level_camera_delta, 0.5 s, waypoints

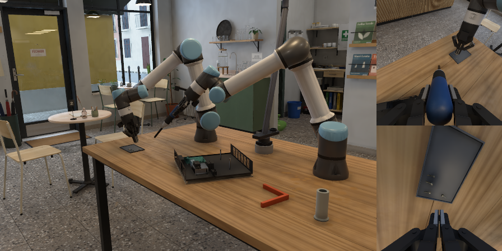R -325 488 1842, 28 96 -6, 57 -12 82, 2. L -70 309 1694, -68 72 12, 3 -14 99, 32. Camera 567, -1 22 97, 100 3 0

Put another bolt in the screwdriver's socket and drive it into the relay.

R568476414478468469498 L500499500500500500468
